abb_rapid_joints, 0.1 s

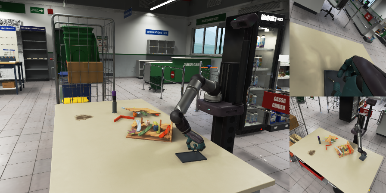R joints -30 75 5 44 31 79 -121, 504 403 18, -3 1 -100, -79 61 3, 5, tips 18 33 106, 18 61 108, 6 44 73, -10 40 66, -21 39 59. Torso joints 643. Base. Camera 1198 1263 573, -38 -90 -22, -92 38 3
MoveAbsJ [-29.9,74.9,5.4,43.8,31.2,78.8,-121.5], vmax, fine, tool0;
g_MoveTo 4.8;
Set_thumb [17.6,32.8,106.2];
Set_index [17.9,61.2,107.7];
Set_middle [6.3,43.9,73.1];
Set_ring [-10.1,40.3,65.8];
Set_little [-21.2,39.2,59.1];
Set_torso [642.6];
Set_base [0.0,0.0,0.0];

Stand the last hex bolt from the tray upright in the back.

MoveAbsJ [-30.0,75.2,5.5,43.4,31.0,78.9,-121.5], vmax, fine, tool0;
g_MoveTo 4.5;
Set_index [17.6,61.0,107.6];
Set_middle [6.2,44.0,74.0];
Set_ring [-10.1,40.4,66.0];
Set_little [-21.2,39.2,59.8];
